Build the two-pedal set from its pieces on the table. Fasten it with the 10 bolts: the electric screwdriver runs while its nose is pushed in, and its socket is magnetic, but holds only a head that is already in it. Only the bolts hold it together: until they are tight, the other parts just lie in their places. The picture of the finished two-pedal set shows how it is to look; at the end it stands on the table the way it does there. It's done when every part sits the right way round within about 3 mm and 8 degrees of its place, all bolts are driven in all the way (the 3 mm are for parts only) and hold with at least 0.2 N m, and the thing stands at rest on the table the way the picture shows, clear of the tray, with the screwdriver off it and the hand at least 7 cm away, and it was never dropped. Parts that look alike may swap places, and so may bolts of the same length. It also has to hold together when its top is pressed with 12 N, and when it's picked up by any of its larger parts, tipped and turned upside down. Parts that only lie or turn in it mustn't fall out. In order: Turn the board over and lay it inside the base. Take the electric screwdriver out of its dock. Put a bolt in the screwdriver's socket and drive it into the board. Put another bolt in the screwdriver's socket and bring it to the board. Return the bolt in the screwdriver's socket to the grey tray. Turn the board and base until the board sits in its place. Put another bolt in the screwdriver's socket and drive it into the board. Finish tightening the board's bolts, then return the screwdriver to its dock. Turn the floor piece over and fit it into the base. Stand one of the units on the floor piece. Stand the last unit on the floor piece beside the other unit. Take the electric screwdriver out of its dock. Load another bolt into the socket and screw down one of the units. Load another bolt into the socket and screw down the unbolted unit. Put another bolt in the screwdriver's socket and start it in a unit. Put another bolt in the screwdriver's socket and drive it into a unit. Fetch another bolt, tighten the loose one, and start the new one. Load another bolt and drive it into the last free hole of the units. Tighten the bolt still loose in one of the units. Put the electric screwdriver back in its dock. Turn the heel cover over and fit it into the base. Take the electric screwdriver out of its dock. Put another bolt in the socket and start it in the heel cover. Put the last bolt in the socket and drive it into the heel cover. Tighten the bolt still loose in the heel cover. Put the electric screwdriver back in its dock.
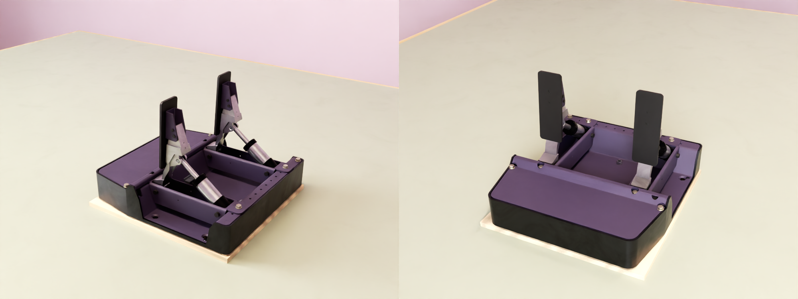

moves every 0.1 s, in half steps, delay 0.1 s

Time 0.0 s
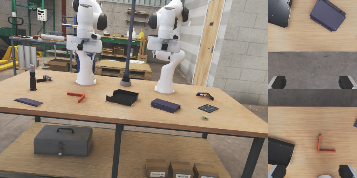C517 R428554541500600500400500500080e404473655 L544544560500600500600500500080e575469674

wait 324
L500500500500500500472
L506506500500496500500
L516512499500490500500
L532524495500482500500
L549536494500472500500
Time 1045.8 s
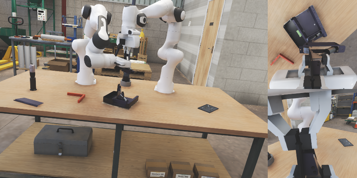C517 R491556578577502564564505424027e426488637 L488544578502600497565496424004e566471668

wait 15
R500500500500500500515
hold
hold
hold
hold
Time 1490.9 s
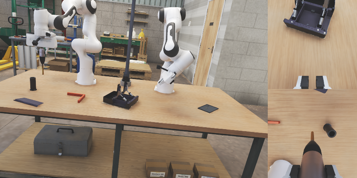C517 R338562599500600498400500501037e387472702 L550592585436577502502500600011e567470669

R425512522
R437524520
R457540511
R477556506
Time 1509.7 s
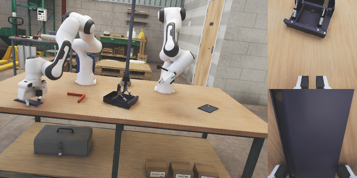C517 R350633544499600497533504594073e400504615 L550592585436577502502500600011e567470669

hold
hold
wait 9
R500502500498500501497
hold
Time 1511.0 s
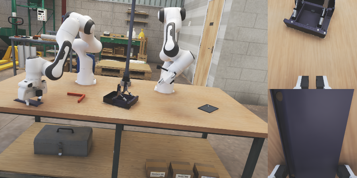C517 R350633544498600497533504594073e401504615 L550592585436577502502500600011e567470669

hold
R500502500500500500500
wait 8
R500502500498500501492
hold
hold
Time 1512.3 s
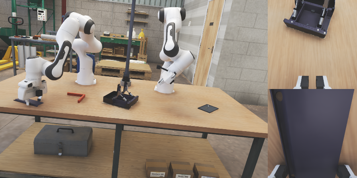C517 R350633544498600496533504594073e400504615 L550592585436577502502500600011e567470669

R500502500500500500500
R500500500
R499498498
R499492498
R499482498
R500474500
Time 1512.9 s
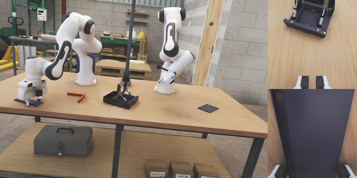C517 R350633544498600497533504594073e400504615 L550592585436577502502500600011e567470669

R502466499
R500466500
R500474500
R498486501
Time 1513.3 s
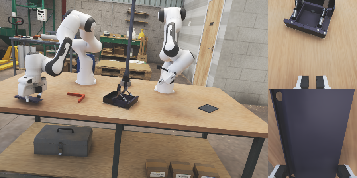C517 R350626544498600496533504594073e401500618 L550592585436577502502500600011e567470669

hold
hold
hold
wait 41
R504496501 L497500499499500503540
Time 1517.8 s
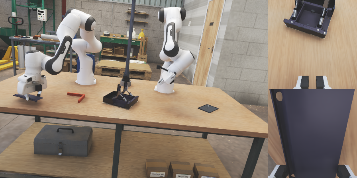C517 R350625544498600496533504594073e401499619 L550592585436577502502500600011e567470669

R514492504499498496500 L493496498498502505540
R527482505499494492500 L484490497495504510540
R541472509499490485500 L472484493491506518540
R557462512499488479500 L461478492489510523540
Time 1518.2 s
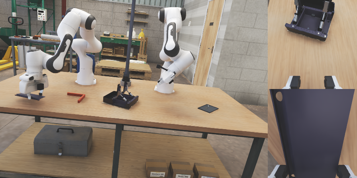C517 R354622545503600496530503595073e401497620 L547590584432573501504503600043e567470669

R567458517498486475500 L454474490486512526530
R572454519495486474500 L450472490483512529500
R575454521495486474500 L450474490483510531500
R575454521495484474500 L450472490483508531500
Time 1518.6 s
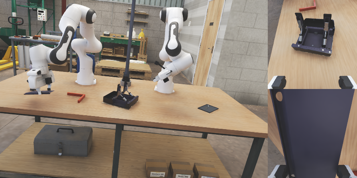C517 R368614548521598494520502598073e399488629 L537585582419558500511516598080e571470667

R574452519495484474500 L449472488481508532500
R576450518495486472500 L449472488481508530500
R576450518495486472500 L452474489481506530500
R574452519493486473500 L452472491481504530500
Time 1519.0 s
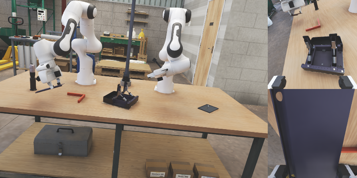C517 R385604553539592493510503599073e398481639 L526579579408539498512532594080e576471662

R574454517493486473500 L452472489479504531500
R574454519491486474500 L450472490479504531500e543512464
R577456522491486474500 L452474489481502530500
R577456522490486472500 L454474490481500530500
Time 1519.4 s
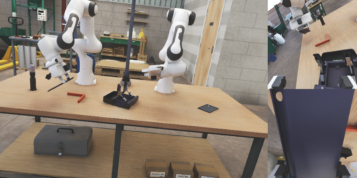C517 R400594557557582493501508600073e397477647 L516573577402517497506549587080e583473656

R577456520490486472500 L459476491481500526500
R576454518488488472500 L466480495486500520500
R575456521489490474500 L477486495490500514500
R575458521489490474500 L487494498495500510500
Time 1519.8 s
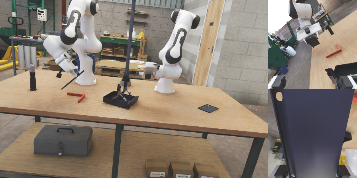C517 R417585561572569493494517598073e397474654 L507568575400500496497560580080e590477648

R576456518486490473500 L496498499
R580456517486490473500
R582456518486490473500
R581458519484490474500 L500500500
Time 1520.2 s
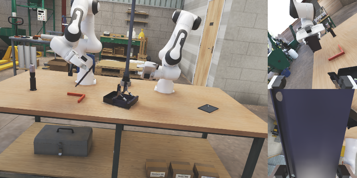C517 R433576565584553492491528596073e398472660 L506568575400496496495561579080e592478646

R581458519484492474500
R579460519486492473500
R578460517484494474500
R577464520484494474500
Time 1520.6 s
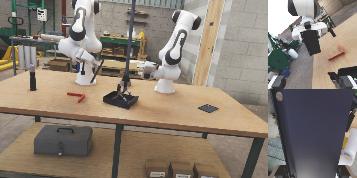C517 R450567569593535493492540591073e400471663 L506568575400497496495561579080e592478646

R579464521484494474500
R579466521484496474500
R583468524484496474500
R583476524485498476500
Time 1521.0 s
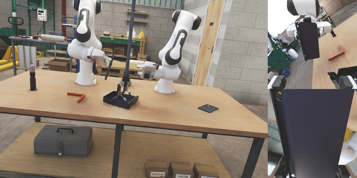C517 R465560573598518493497550586073e402471665 L506568575400497496495561579080e592478646

R580484523488498477500
R573496521489498481500
R561510517491500486500
R544518512495500491500
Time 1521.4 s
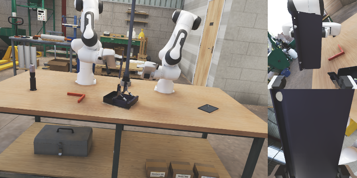C517 R482557578600501494504559581073e405471662 L506568575400497496495561579080e592478646

R528518507
R513514502
R504506501500500500500
hold
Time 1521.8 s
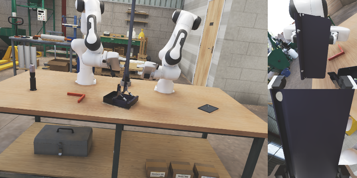C517 R489560580600497494507560579073e408473658 L506568575400497496495561579080e592478646

hold
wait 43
L492500501
L483500500
L468500500
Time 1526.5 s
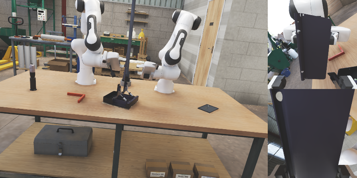C517 R489560580600497494507560580073e408473658 L505568575400497496495561579080e592478646

L458498500501498502500
L449498501
L451500498
L457500498
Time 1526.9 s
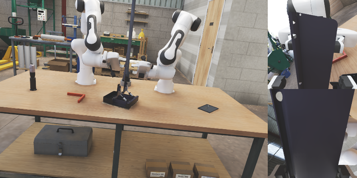C517 R489560580600497494507560580073e408473658 L497568575400496496494560579080e591480643

L463500498
L472500499
L480500498
L487498498
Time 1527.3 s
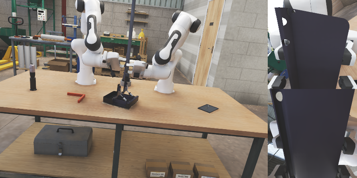C517 R489560580600497494507560580073e408473658 L489568575400496496494560580080e590482639

L492500501
L496500501
hold
hold
L500500500500500500486
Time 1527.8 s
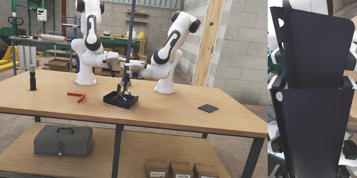C517 R489560580600497494507560580073e408473658 L487568574400496496494560580080e590482639

hold
hold
hold
hold
L500500500500500500492
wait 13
R500500500500500500514
hold
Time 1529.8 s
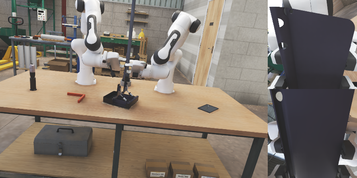C517 R489560580600497494507560580073e408473658 L487568575400496496494560579073e590482639

hold
hold
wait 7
R498500501
R490500501
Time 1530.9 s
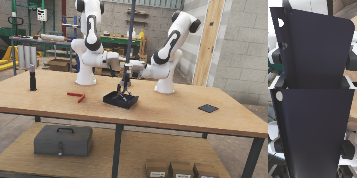C517 R489560580600497494507560580080e408473658 L487568574400496496494560580073e590482639

R481500500
R467500503
R455500503
R446502504
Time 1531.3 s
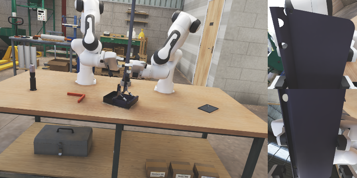C517 R484560581600497494507560580080e407473659 L487568575400496496494560579073e590482639

R444504505
R452502502
R468500500
R484500501
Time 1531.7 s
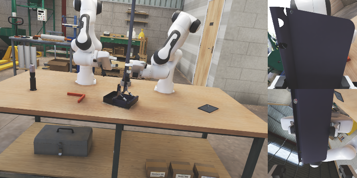C517 R473561581600497494507560580080e404472661 L487568574400496496494560580073e590482639

hold
hold
R500500500
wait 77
R497500499498500501500 L500500500499500498500
R493502498495500504500 L498500501495498498500
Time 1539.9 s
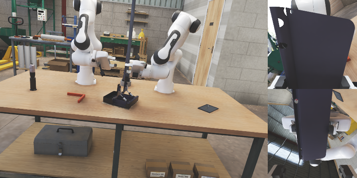C517 R472561581600497494507560579080e403472661 L487568574400496496494560580073e590482639

R482506498493500509500 L495500504488498496500
R473510497489500517500 L493500505482500491500
R463514496484500522500 L491500505475500488500
R456516494481498526500 L489502506470500487500
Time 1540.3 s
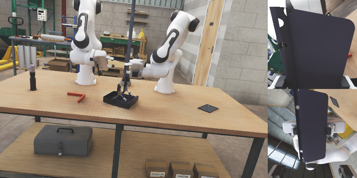C517 R468563581600505494501566575080e402471662 L486568575400500495497569573073e588481640

R450518496482496527500 L487504506469500485500
R450518496481496530500 L487504506469500485500
R452518496481496530500 L487502506468502486500
R454518495480494528500 L491504505468502486500e483490519
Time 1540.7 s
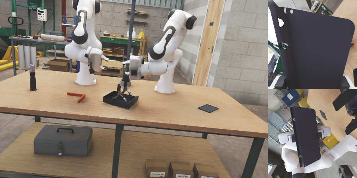C517 R458566580597522495487574566080e400470667 L484569576400508495504582557073e583478644

R453516493480492528500 L492504507469502485500
R451516494483492529500 L490504508469504483500
R449516494483492529500 L490504508469504483500
R450516496483490529500 L489502506469506485500
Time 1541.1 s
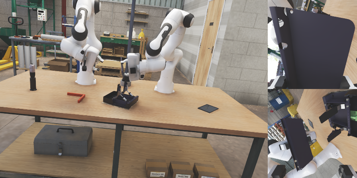C517 R446570578590543495465578552080e398469671 L482570578402519494516593532073e579476648

R450516496483490529500 L490504508469506485500
R449516494485488529500 L489504506469506485500
R449518494485488529500 L489504506469508485500
R449518494485486529500 L489504506469508485500
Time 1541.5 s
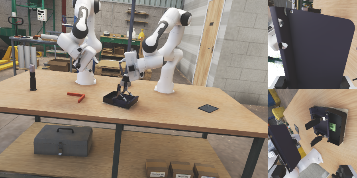C517 R435573577580560496445575538080e398469673 L479571579404529493528596509073e575474652

R452516496486486528500 L491504505469508483500
R454516495486486528500 L490504508471510485500
R454516497486484528500 L489504506471510485500
R451516498488482527500 L490504508471512485500
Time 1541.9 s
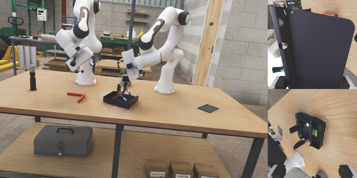C517 R425577576566575496428565523080e397469674 L477572581408538492539591485073e572474654

R448514497491482529500 L490504508471512485500
R447514495491482529500 L489506506471512485500
R450516496491482529500 L491506505471514485500
R450518496491482529500 L492504507473514484500
